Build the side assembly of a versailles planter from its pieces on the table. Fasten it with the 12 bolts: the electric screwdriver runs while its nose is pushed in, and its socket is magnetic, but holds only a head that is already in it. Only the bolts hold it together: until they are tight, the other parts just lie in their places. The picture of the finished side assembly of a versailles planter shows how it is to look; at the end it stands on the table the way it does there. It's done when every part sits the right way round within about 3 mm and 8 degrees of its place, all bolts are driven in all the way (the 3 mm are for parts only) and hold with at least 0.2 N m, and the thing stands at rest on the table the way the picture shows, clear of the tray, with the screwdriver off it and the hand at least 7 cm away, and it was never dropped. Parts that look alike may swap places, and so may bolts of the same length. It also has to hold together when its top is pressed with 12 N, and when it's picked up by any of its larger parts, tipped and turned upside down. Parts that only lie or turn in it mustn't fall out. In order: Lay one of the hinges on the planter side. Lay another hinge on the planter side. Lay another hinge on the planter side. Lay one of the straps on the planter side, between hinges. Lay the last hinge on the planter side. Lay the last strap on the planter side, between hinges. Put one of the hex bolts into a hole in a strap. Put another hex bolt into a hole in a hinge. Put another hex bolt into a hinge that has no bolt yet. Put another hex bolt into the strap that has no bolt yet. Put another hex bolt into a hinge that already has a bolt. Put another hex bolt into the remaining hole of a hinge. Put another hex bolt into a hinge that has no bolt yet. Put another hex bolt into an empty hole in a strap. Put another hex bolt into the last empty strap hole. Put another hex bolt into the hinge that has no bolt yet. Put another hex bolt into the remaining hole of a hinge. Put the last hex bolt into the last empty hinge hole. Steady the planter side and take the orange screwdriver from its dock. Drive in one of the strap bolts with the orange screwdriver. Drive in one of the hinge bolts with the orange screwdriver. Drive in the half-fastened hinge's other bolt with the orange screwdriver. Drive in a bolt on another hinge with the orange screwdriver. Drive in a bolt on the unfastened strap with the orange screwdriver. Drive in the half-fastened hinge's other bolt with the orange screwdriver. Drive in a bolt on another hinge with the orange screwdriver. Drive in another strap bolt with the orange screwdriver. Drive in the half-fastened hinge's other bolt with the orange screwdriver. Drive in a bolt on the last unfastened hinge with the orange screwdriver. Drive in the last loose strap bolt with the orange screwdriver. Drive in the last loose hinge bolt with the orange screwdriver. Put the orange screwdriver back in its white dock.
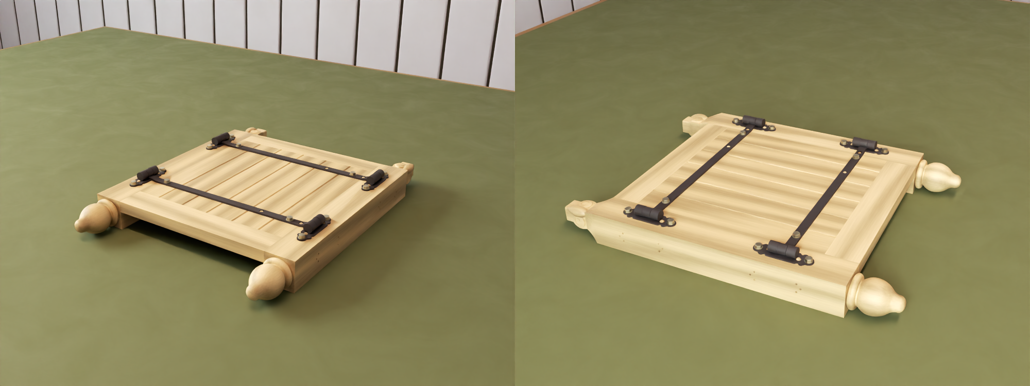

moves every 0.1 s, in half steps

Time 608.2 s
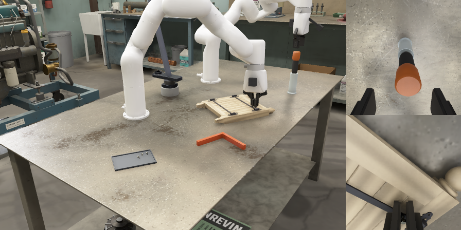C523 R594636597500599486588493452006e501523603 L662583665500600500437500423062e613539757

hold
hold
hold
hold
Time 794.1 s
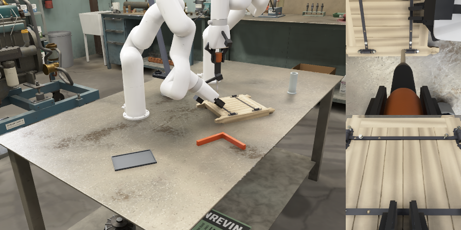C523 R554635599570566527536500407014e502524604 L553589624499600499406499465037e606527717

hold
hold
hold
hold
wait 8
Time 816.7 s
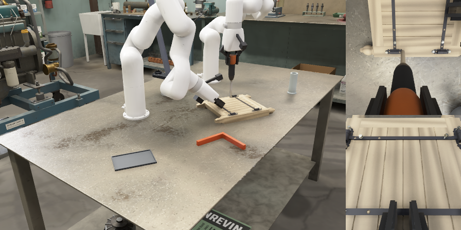C523 R554635599570566527536500407014e502524604 L572594633500600499406499465037e614533731

hold
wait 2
L500512502
L500498502
L502482502e502504502
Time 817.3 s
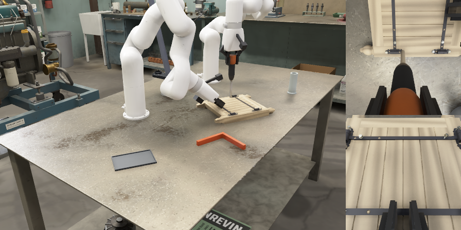C523 R554635599570566527536500407014e502524604 L572593633500600499406499465037e614533731

L510468496
L518456488
L524468479
L527492479
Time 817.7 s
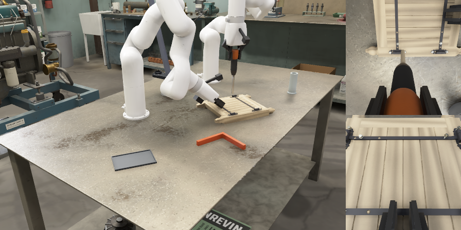C523 R554635599570566527536500407014e502524604 L574587631499600498406499465037e613533730

L526504481
L518502486
L512502492
L510502494
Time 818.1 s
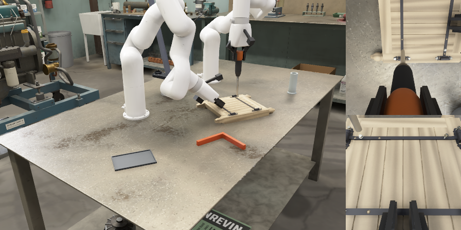C523 R554635599570566527536500407014e502524604 L579588628500600499406499465037e613533729

L504502496
L502500498
hold
hold
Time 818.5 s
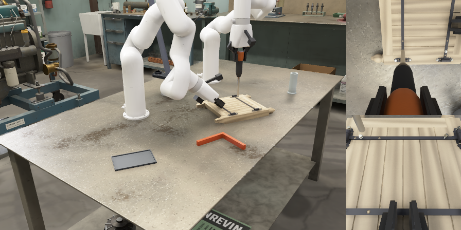C523 R554635599570566527536500407014e502524604 L580589627500600498406499465037e613533729

hold
hold
hold
hold
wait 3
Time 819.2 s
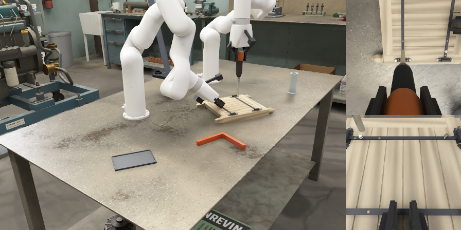C523 R554635599570566527536500407014e502524604 L580589627500600498406499465037e613533729

hold
hold
hold
hold
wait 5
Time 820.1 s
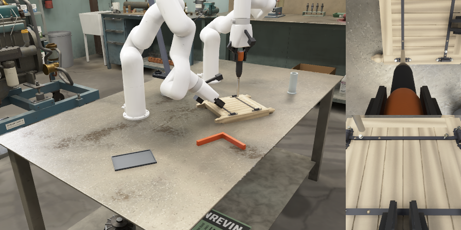C523 R554635599570566527536500407014e502524604 L580589627500600498406499465037e613533729

hold
hold
hold
hold
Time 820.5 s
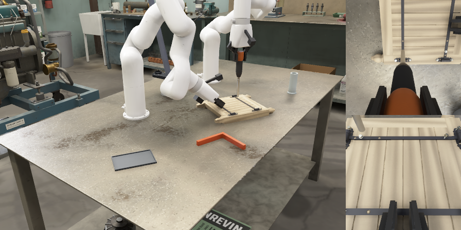C523 R554635599570566527536500407014e502524604 L580589627500600498406499465037e613533729

hold
hold
hold
hold
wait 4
